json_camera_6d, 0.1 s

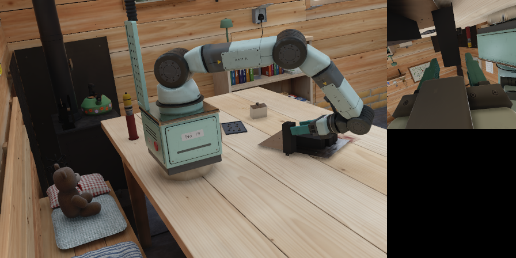R 376 -4 1451, -69 11 72, -66 29 -69, 55. Camera 622, -11 -94 -33
{"arm": {"position": [0.376, -0.004, 1.451], "rotation": [0.288, 0.949, 0.126, -0.664, 0.293, -0.687], "gripper": 0.055}}

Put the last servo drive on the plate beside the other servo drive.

{"arm": {"position": [0.384, -0.004, 1.440], "rotation": [0.286, 0.950, 0.125, -0.665, 0.291, -0.688], "gripper": 0.055}}
